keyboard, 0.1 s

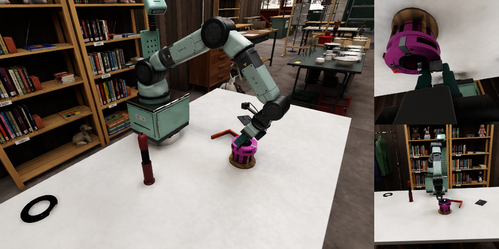R 211 496 716, -39 85 36, -67 0 -74, 25. Camera 628, -1 50 87, 100 3 0

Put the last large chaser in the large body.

> f3 x25
